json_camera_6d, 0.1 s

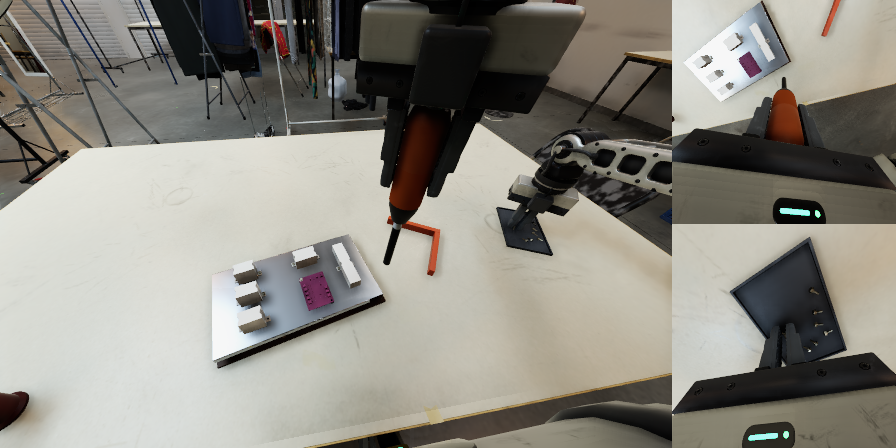R 469 0 582, 0 70 72, 84 39 -38, 8. L 74 -46 218, 0 69 72, 94 25 -24, 34. Base. Head -8 46. Camera 436, 0 -69 -72
{"right": {"position": [0.469, 0.000, 0.582], "rotation": [0.546, -0.602, 0.582, 0.838, 0.392, -0.380], "gripper": 0.008}, "left": {"position": [0.074, -0.046, 0.218], "rotation": [0.348, -0.677, 0.649, 0.937, 0.254, -0.238], "gripper": 0.034}, "base": [0.000, 0.000, 0.000], "head": [-0.146, 0.804]}

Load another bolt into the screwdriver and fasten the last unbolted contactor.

{"right": {"position": [0.466, 0.004, 0.579], "rotation": [0.547, -0.602, 0.582, 0.837, 0.393, -0.380], "gripper": 0.009}, "left": {"position": [0.074, -0.047, 0.217], "rotation": [0.350, -0.676, 0.648, 0.937, 0.255, -0.240], "gripper": 0.000}, "base": [0.000, 0.000, 0.000], "head": [-0.146, 0.804]}
